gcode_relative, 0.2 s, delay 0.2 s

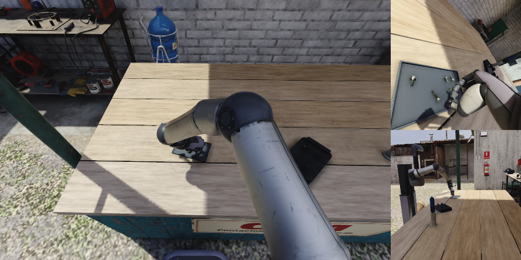R 507 0 21, 0 0 -100, 41 -91 0, 0, tips 15 33 90, 16 45 91, 6 38 55, -8 35 49. Base. Head 0 50. Camera 128 0 606, 64 0 -77, 0 -100 0

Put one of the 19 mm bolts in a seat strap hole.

G91 G1 X3.4 Y-39.9 Z0.5 A-1.5 B2.5 C3.5 S0.0
